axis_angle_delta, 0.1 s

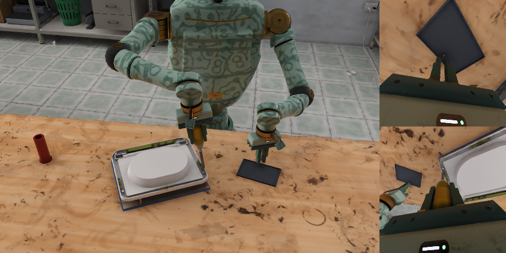R 548 -103 197, -4 15 -99, 8 -98 -16, 33. L 481 141 33, -1 0 -100, 19 -98 0, 11. Base. Camera 1461 -178 937, -80 4 -60, 5 100 0

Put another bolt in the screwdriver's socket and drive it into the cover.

right position: 0.1 -0.2 0.0; rotation: -0.01 0.99 -0.14 0.1; gripper: 0.0
left position: 0.0 0.0 0.0
base: 0.0 0.0 0.0
